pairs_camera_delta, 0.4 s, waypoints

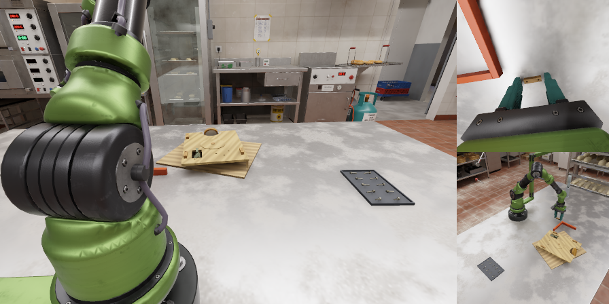R -330 79 543, 1 91 42, 4 42 -91, 46. Camera 314, -1 -90 -43

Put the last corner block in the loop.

position x=+0 y=+3 z=+1 rotation rx=+0.1 ry=+0.0 rz=+0.0
